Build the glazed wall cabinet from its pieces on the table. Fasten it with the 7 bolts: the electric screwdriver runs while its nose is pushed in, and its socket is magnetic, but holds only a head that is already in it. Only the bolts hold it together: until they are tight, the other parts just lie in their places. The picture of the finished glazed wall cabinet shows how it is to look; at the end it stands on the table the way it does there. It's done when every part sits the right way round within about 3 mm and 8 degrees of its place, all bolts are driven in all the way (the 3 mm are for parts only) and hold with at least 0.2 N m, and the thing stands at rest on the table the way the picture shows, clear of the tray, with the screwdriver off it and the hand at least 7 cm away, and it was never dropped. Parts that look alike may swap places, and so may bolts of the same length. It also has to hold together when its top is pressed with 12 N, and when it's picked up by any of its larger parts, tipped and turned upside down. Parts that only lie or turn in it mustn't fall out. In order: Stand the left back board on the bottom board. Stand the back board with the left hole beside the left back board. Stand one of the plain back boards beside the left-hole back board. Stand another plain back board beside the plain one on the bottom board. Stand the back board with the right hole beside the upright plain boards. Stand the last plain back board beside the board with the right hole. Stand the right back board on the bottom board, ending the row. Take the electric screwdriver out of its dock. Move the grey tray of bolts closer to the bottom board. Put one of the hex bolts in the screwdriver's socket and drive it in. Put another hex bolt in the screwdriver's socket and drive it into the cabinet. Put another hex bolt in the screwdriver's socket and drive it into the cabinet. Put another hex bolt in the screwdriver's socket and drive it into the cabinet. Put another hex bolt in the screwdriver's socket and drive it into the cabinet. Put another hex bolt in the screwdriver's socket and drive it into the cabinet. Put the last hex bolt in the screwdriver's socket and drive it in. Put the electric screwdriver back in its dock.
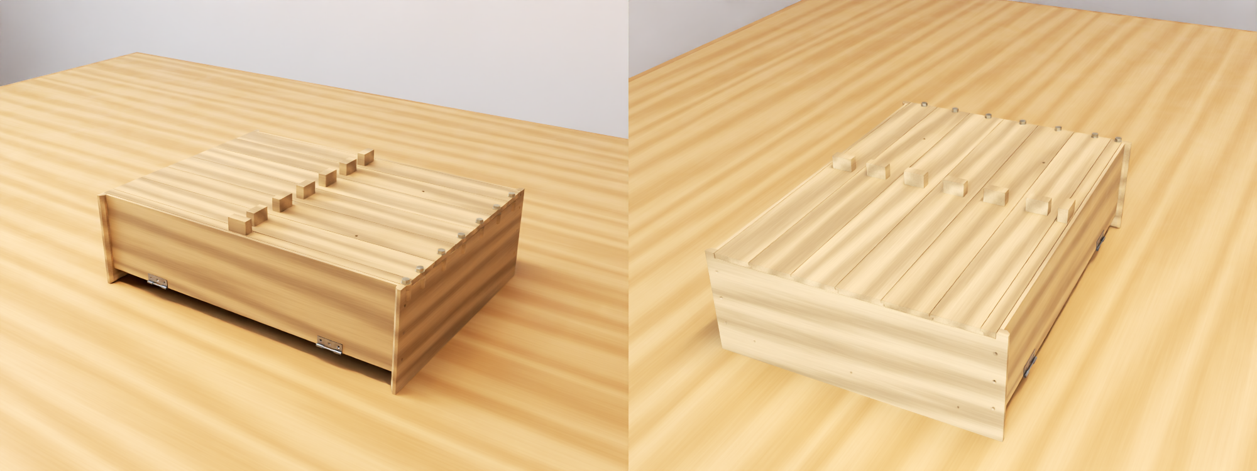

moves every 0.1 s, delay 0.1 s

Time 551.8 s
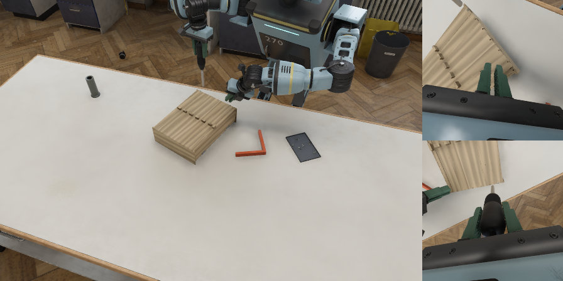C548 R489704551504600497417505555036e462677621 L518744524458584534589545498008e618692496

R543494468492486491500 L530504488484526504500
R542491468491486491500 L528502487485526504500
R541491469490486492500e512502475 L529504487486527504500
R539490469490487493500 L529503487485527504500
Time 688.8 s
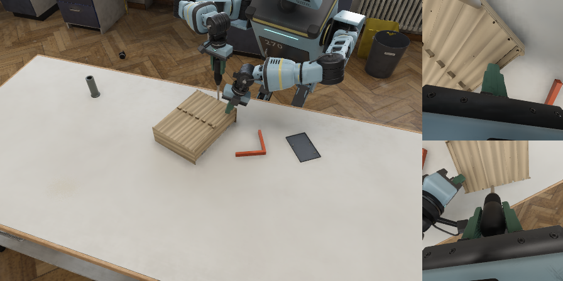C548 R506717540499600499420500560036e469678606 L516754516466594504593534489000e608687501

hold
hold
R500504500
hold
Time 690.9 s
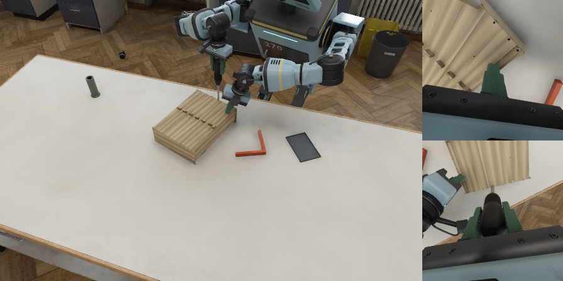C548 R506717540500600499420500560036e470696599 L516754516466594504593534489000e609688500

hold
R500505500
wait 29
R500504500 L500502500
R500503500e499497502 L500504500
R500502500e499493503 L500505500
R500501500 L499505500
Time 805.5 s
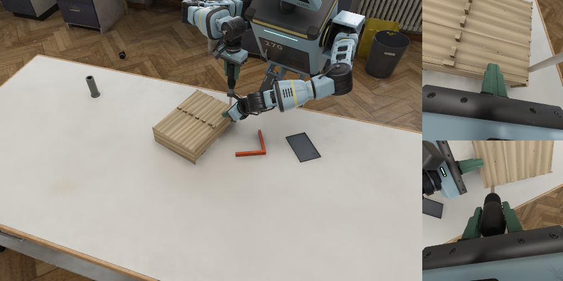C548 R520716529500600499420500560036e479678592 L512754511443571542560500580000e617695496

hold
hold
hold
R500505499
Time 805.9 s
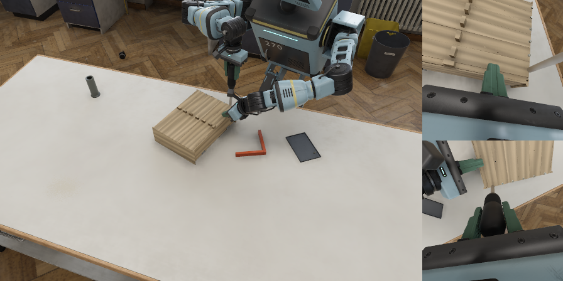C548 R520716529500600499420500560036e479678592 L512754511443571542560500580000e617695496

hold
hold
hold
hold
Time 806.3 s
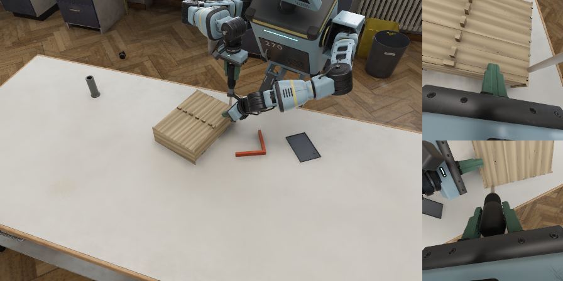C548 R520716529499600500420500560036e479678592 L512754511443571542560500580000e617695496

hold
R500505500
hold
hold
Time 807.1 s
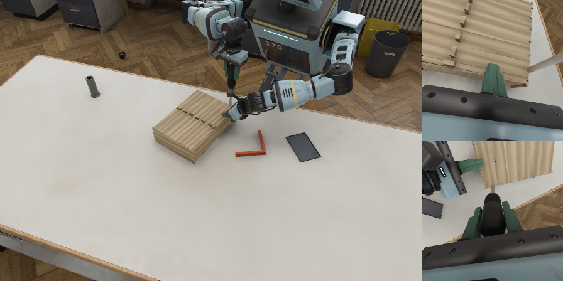C548 R520717529499600500420500560036e479678592 L512754511443571542560500580000e617695496

hold
R499505500
hold
hold
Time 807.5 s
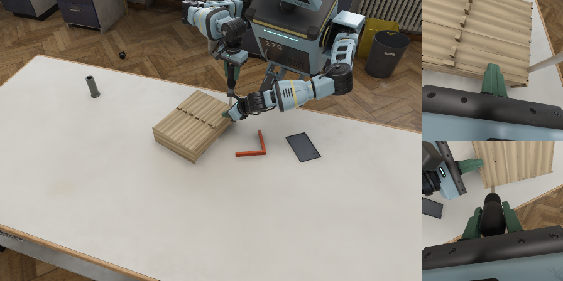C548 R520717529500600500420500560036e479678592 L512754511443571542560500580000e617695496

hold
hold
hold
R500505500
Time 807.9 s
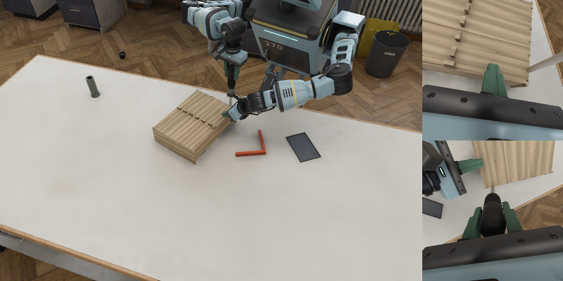C548 R520717529500600500420500560036e479678592 L512754511443571542560500580000e617695496

hold
hold
hold
hold
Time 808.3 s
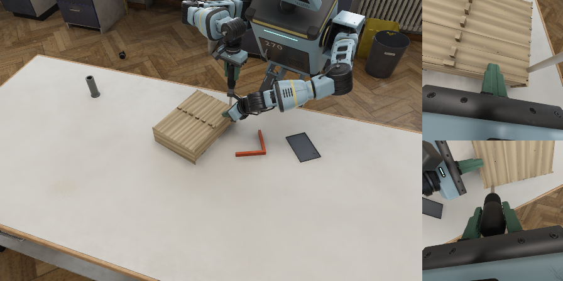C548 R520717529500600499420500560036e479678592 L512754511443571542560500580000e617695496

hold
R500505499
hold
hold
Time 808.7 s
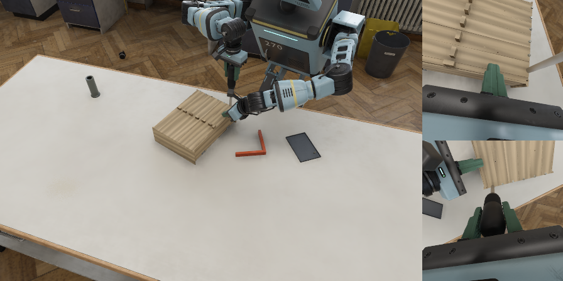C548 R520717529500600500420500560036e479678592 L512754511443571542560500580000e617695496

hold
R500505500
hold
hold
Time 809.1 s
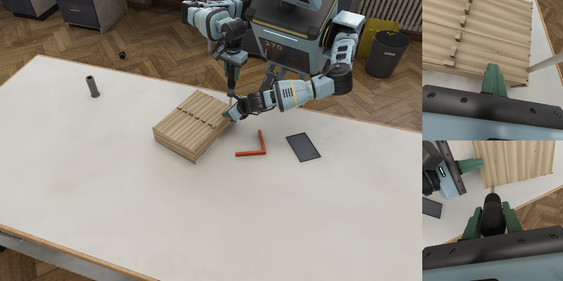C548 R520717529500600500420500560036e479679592 L512754511443571542560500580000e617695496

hold
hold
hold
Re505572477
hold
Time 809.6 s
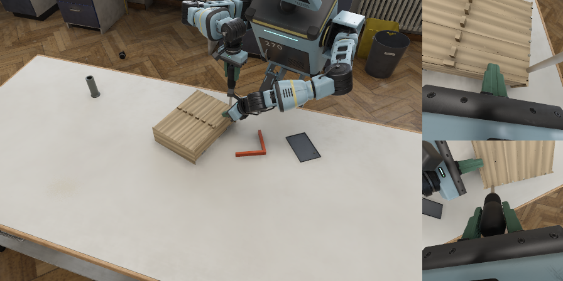C548 R520717529499600500420500560036e479679592 L512753511443571542560500580000e617695496

hold
R497504500
hold
hold
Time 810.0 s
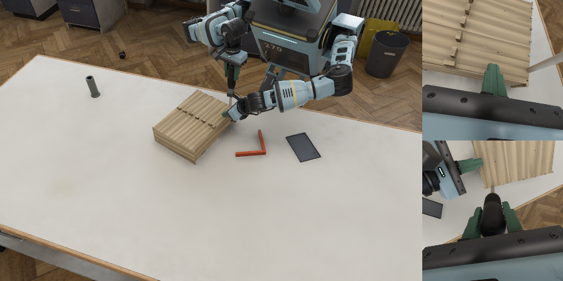C548 R520717529500600500420500560036e480696586 L512753511443571542560500580000e617696496

R500505499
hold
hold
R500505500
hold
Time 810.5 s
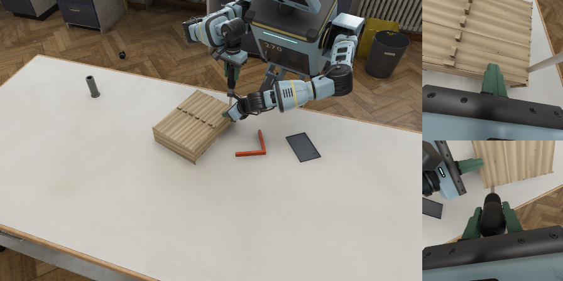C548 R520717529500600500420500560036e480696586 L512754511443571542560500580000e617696496

hold
hold
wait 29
L500502500
R500503500e498498502 L500504500
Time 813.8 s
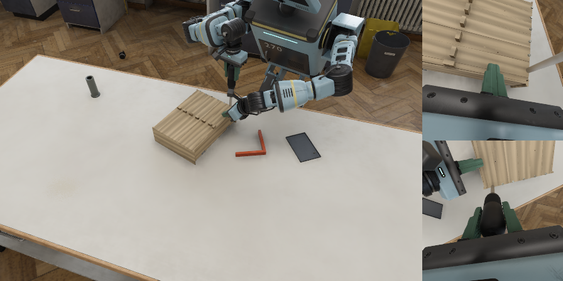C548 R520717529500600500420500560036e480696586 L512754511443571542560500580000e617696496

Re498494503 L500506499
R500502500 L500505500
R500501499e499492503 L499503500
R500501499
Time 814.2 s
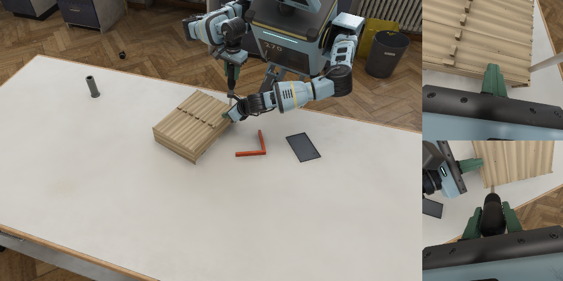C548 R520717529500600500420500560036e480693587 L512755511443571542559500580000e617697496

R500497499e499490503 L500503500
R500495500
R500492500e500488503
R500490500 Le500504499
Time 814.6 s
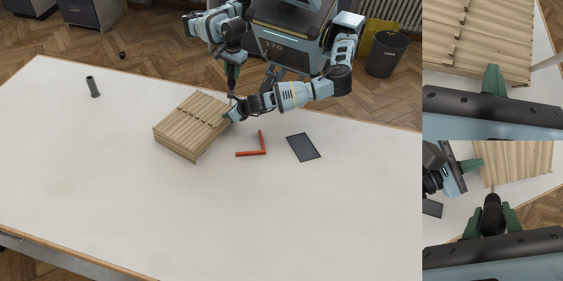C548 R520716529500600500420500560036e480690588 L512755511443570542560500580000e617697496

R500489500e501486503 L500501500
R500489501 L501499500
R499487500e501485504 L501493500
L501488500500500500514
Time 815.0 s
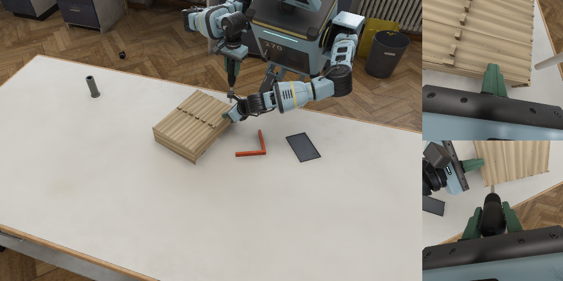C548 R520711529500600500420500560036e480684589 L512755511443571542560500580000e617697496

L504482498496505502506
L510480495490511505503
R500496500 L516488493485517506500
R500490500e502490502 L519497493482521508500
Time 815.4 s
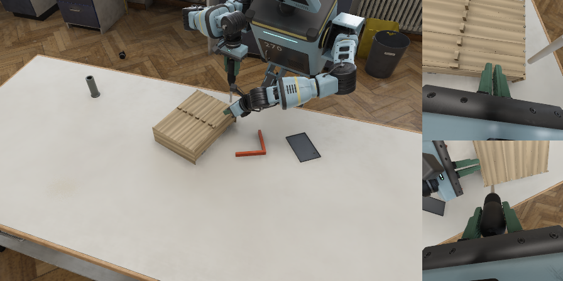C548 R520711529500600500420500560036e480683589 L515748510445572541568511573005e620694495

R502483498498496498500e503483505 L520503492481523509500
R505478494495491494500e502483507 L521505493481523508504e515500496
R507478492493487491500e498485509 L521504493481524507500
R508482491490484489500e495490510 L521503493482524507500
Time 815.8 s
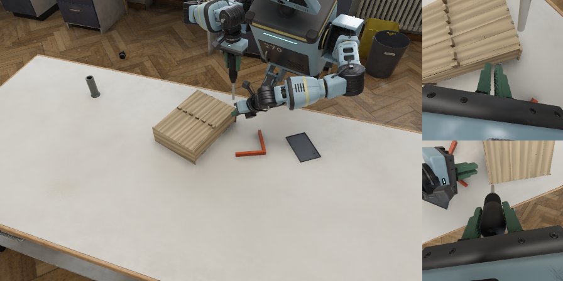C548 R522703527506600495415508552036e481678591 L524749506449577538585537539008e627694493

R509488491489483489500 L521504493483525507500
R509491491489484490500 L522506493483525507503
R509489492489486491500 L520502492483525507500
R507492494491489493500 L521504493484526506500
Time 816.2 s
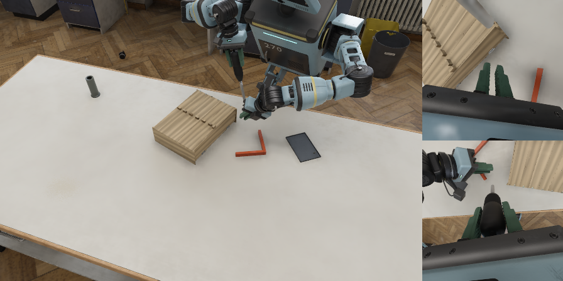C548 R525698523524595483408528528036e479677594 L533751503454582535586551494011e633695492

R504494496493492495500 L520504492484526506500
R503496497495495497500 L521505492484526506500e513501499
R502496498497496498500 L521504492484527506500
R501497499498497498500 L521504492485527505504
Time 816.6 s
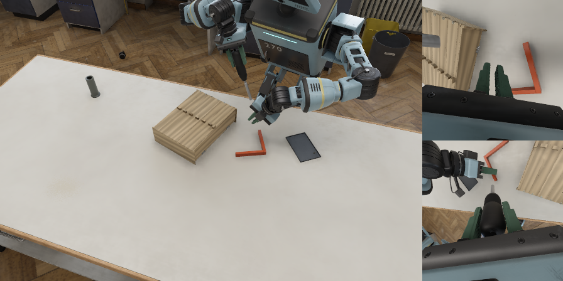C548 R527696521533592477408536514036e477680594 L542752499460586531569551449011e640696491

R501499499 L522505493485527505500
R501499499499499499500 L520504492485527505500e514500500
R501498500 L520504492486527505497
Re499497502 L520504493486527504500
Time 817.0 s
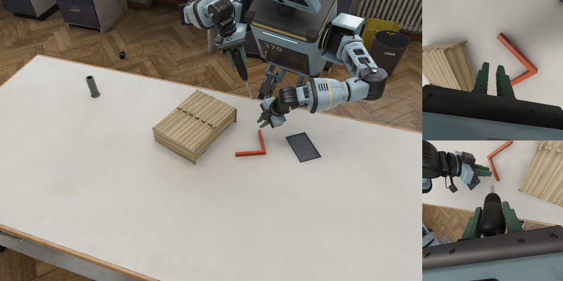C548 R528696521535591477408538511036e477681594 L551754496465590527537540416014e646697491

L520504493487528504500
L520504492487528503500
L520505493488529503500
L520504492488529503500
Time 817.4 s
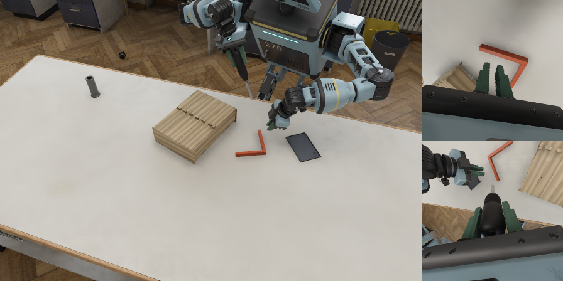C548 R528695521535591477408538511036e476681595 L560756493470593523496522403012e652698492

L520504492489529502500
L521503492489529502500e511499502
L521503492490530501500
L521503492490530501500
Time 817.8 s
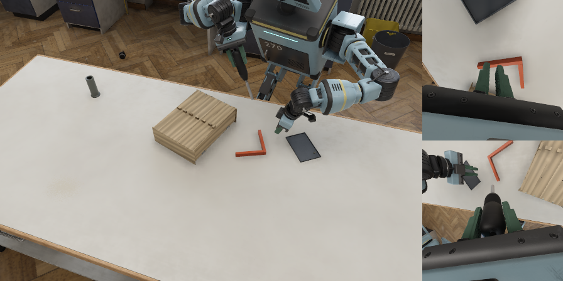C548 R528695521535591476408538511036e476680595 L569757489476595519453506412012e657699492

L521504493491529501500
L522503492491530501500
L522503493491530501500e513499503
L521503493492530501500
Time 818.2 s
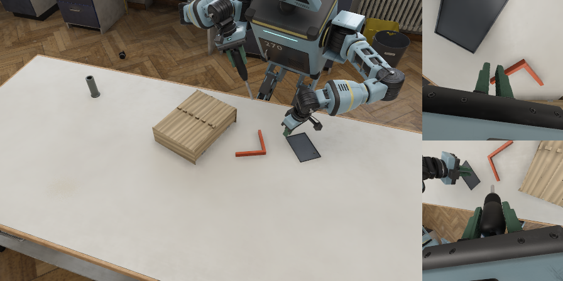C548 R528695521535591477408538511036e476680595 L579759486483597515419494442012e663700493

L521503493492530500500
L521504492492530499500
L521504492493530499500
L521504492493531500500
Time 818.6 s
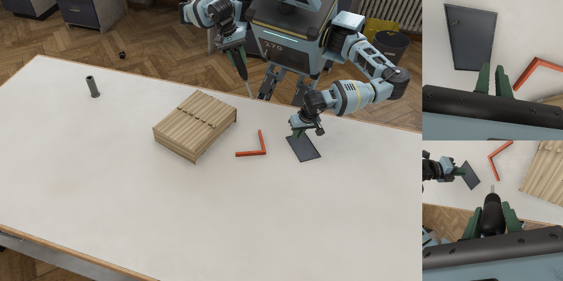C548 R528695521535591477408538511036e476680595 L588761482489599510402490485012e668700495

L521503493493531499500e513498504
L520503493494531498500
L520503492495530498500
L520502492495530498500
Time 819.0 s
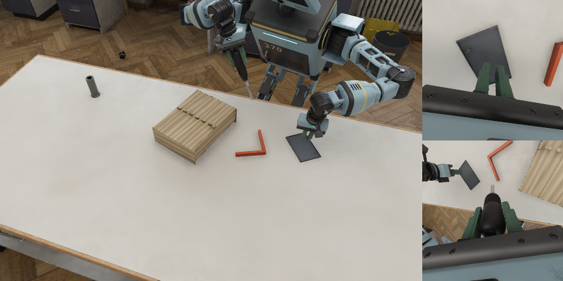C548 R528695521535591477408538511036e477681594 L597762479494600505406492532012e674700497

L520504493496528497500
L517503494497525497500e508498504
L513504495498520498500
L510506496498515498500
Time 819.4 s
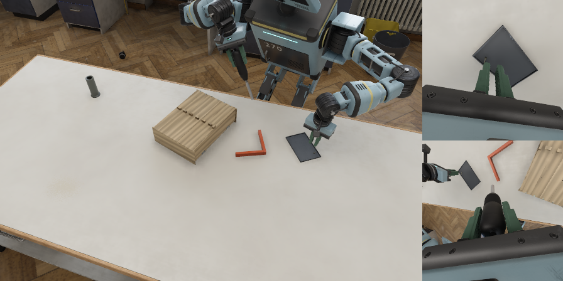C548 R528695521535591476408538511036e476681595 L605763476499600501426498567012e678701499

L507511497499510498500
L503511498
L501511499500502500500
L500508499
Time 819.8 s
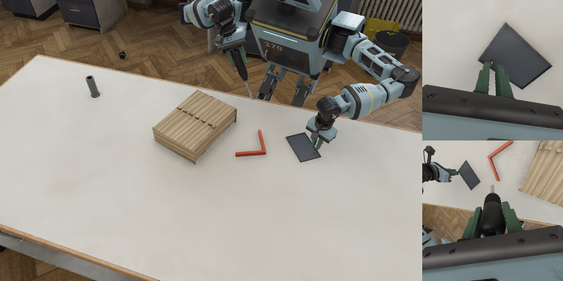C548 R528695521535591477408538511036e476680595 L607768475501600500434500576012e679702499

L500505500
L500503500
L500502500
hold
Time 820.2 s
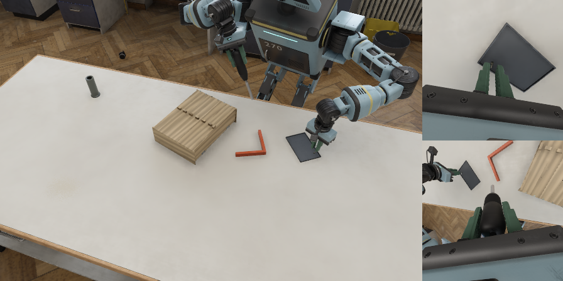C548 R528695521535591477408538511036e476680595 L607770475501600500435500576012e679703499

hold
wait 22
L500506501
L500513501500502500500
L500516501500503500500
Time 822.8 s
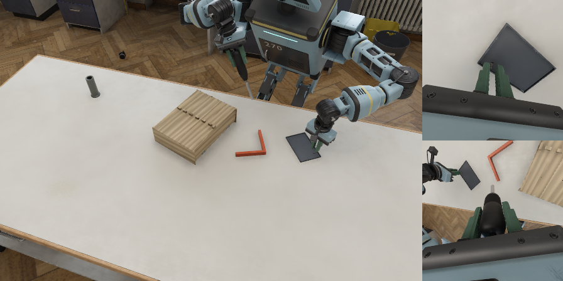C548 R528695521535591477408538511036e476680595 L607771475500600500435500576012e679703499

L501515501
L500511501499501500500
L500508500
L500505500
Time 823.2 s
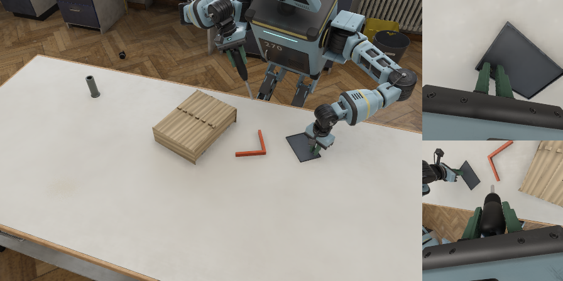C548 R528695521535591477408538511036e476680595 L607777475501600500437501578012e679705499

L500503500
hold
L500501500
L500501500500500500497
hold
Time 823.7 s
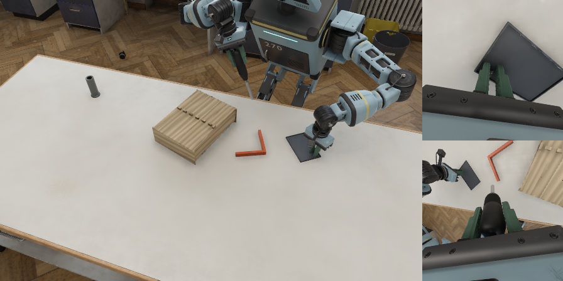C548 R528695521535591477408538511036e476680595 L607779475501600499438501578012e678706499

hold
L500501500501500500497
hold
L501501500500500500500
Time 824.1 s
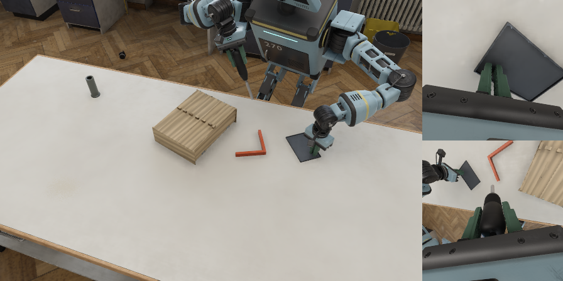C548 R528695521535591477408538511036e476680595 L607779475501600500438500578006e678706499

hold
hold
hold
L500501500
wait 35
L500500500
L500499500
L497498499
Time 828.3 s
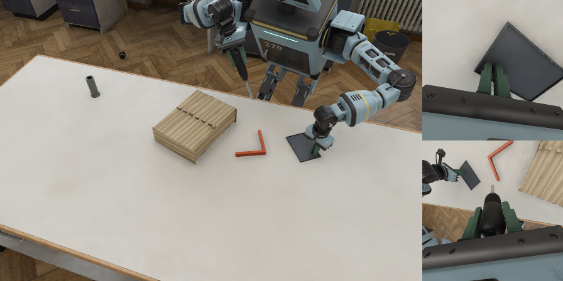C548 R528695521535591477408538511036e476680595 L607779475501600500438500578006e678706499

L494497499
L493498500
L493500500
L493501499
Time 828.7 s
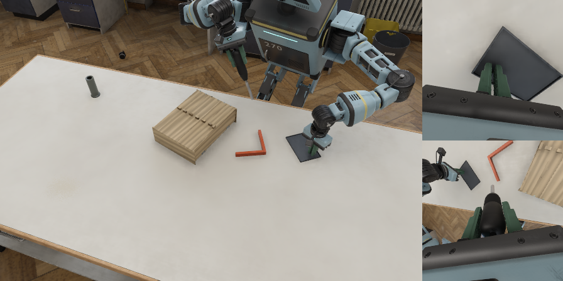C548 R528695521535591477408538511036e476680595 L605778475501600500438500578006e677706498

L494501500
L496501501
L498501500
L499501500
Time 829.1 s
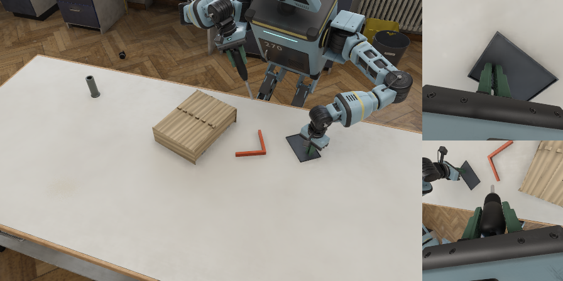C548 R528695521535591477408538511036e476680595 L603778475501600500438500578006e674706497

hold
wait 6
L500500500500500500507
hold
hold
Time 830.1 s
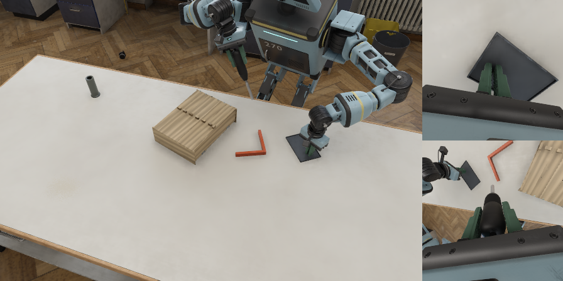C548 R528695521535591477408538511036e476680595 L602779475501600500438500578007e674706497

hold
hold
L501494501
L503484501500499500497
L505481503500499500506
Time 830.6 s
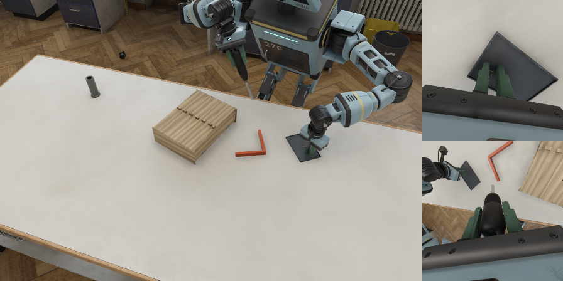C548 R528695521535591477408538511036e476680595 L602778475501600500438500578013e674706497

L506485505500498500500
L505491505
L503494503500499500500
L502496502500499500500
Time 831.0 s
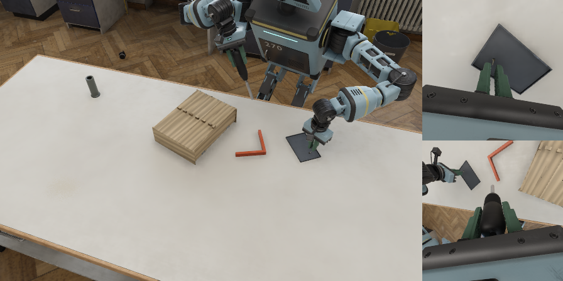C548 R528695521535591477408538511036e476680595 L605771477500600500436501577009e678704498

L501498502
L501499502
hold
hold
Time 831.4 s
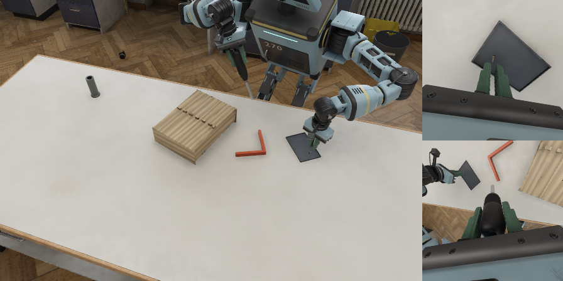C548 R528695521535591477408538511036e476680595 L605770477500600500435501576009e678704499

hold
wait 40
L500501500e499496500
L500507500500499500500
L500514501
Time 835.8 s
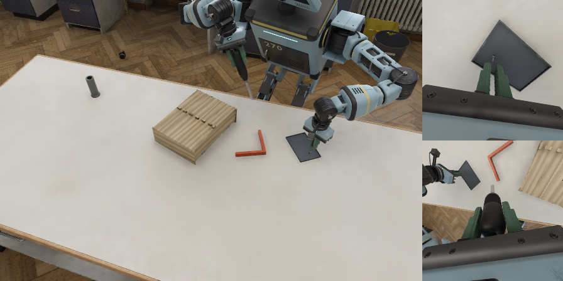C548 R528695521535591477408538511036e476680595 L605770477501600500435501576009e678703499

L501517501500499500500
L500514500500499500500
L500510500500499500500
L501507500
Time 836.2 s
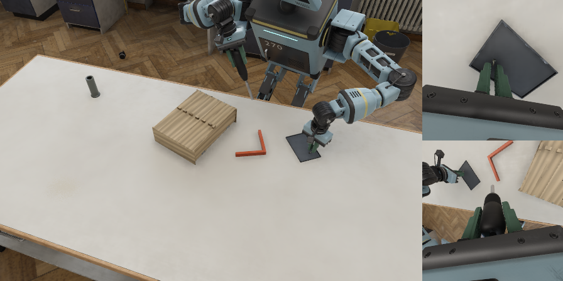C548 R528695521535591477408538511036e476680595 L605777478501600500434500575009e678705499

L501504500
L500503500
hold
L500501501
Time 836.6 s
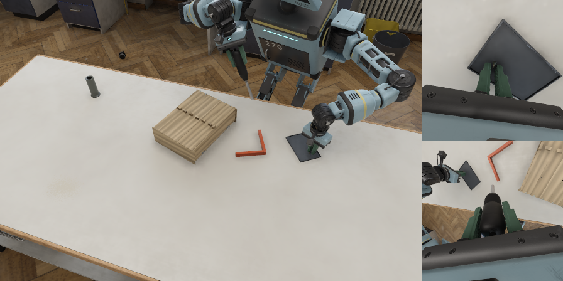C548 R528695521535591477408538511036e476680595 L606779478501600500433501575009e677706499

L500501501500500500491
hold
hold
hold
hold
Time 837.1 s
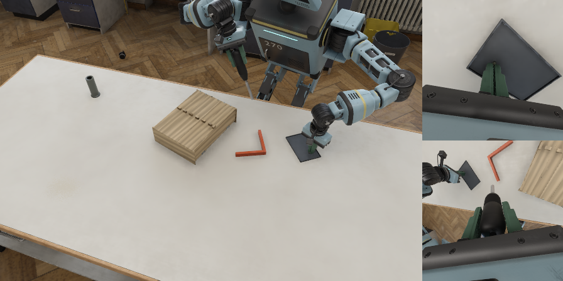C548 R528695521535591477408538511036e476680595 L605779478500600500433501575001e677706499

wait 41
L501500500
L501494500
L499486500500498500500
L494480502501489502500
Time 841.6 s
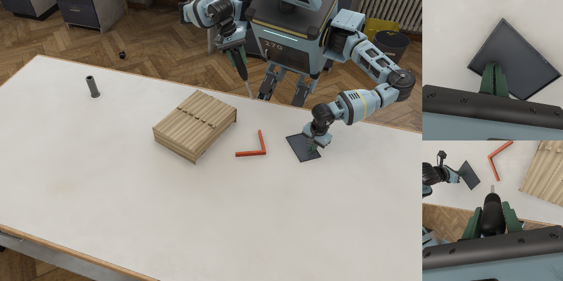C548 R528695521535591477408538511036e476680595 L606778478501600500433501574001e678706499

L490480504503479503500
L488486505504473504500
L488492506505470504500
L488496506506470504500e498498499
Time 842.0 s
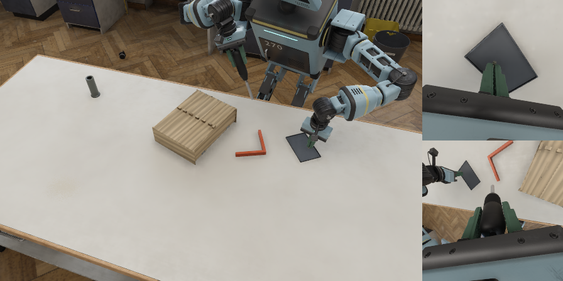C548 R528695521535591477408538511036e476680595 L602770479496600503416495553001e678704499

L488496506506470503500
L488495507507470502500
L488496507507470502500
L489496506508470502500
